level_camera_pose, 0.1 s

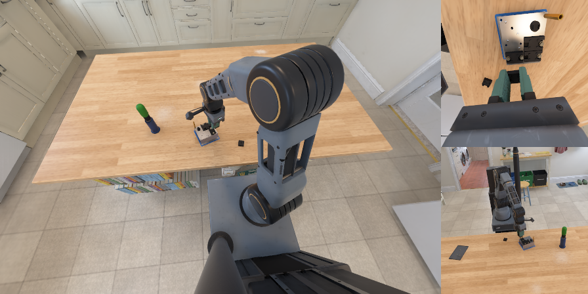R -30 545 415, -2 100 3, -53 -3 85, 20. Base. Camera 654, 0 88 47, 100 0 0
R492636354498600503447497585020 B500500500

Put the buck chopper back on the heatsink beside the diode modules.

R485640351498600500454499589000
